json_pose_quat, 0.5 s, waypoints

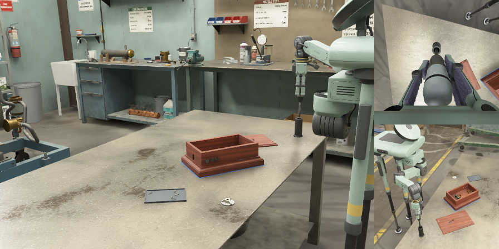R 508 -538 1007, 0 0 -100, -21 98 0, 35. Base. Camera -55 1309 1359, 55 -79 -27, -82 -57 -3
{"arm": {"position": [0.508, -0.538, 1.007], "rotation": [0.001, -0.107, 0.994, 0.002], "gripper": 0.035}, "base": [0.000, 0.000, 0.000]}

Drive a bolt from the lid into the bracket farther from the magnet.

{"arm": {"position": [0.532, -0.480, 1.017], "rotation": [0.000, -0.228, 0.974, 0.000], "gripper": 0.000}}
